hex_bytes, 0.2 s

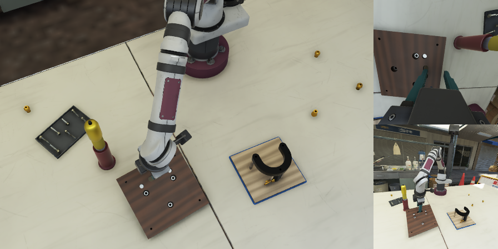R -95 932 403, -15 95 26, -50 -30 81, 42. Camera 1005, 0 87 49, 100 0 0

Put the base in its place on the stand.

80280082D7C580D805799
